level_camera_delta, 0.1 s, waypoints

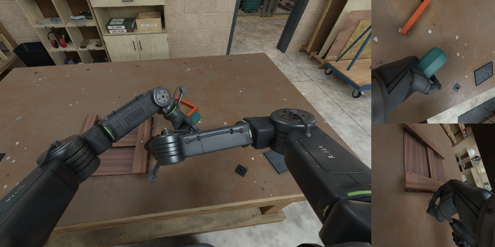R -94 519 298, 15 97 16, -77 1 64, 0, tips 17 35 90, 16 45 91, 6 38 53, -8 37 47, -18 35 43. L 50 498 383, 78 32 -55, 3 -88 -47, 0, tips 14 -25 105, 17 -31 98, 5 -36 69, -8 -32 67, -20 -31 65. Base. Camera 593, 0 76 65, 100 0 0

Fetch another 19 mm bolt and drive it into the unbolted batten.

R503500503504500496501t499511492i502490493r500499500l500500500 L497501499500499500500t503479494i503514489m500499494r500498488l502498485 B500500500
